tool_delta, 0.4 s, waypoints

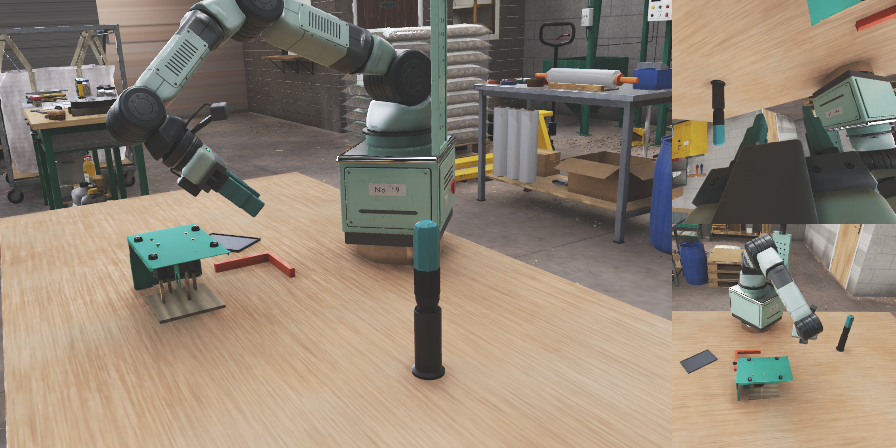R -152 258 1011, 71 68 18, -24 -1 97, 52. Camera 479, -2 29 96, 100 5 0

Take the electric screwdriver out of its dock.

R455446526469523465500
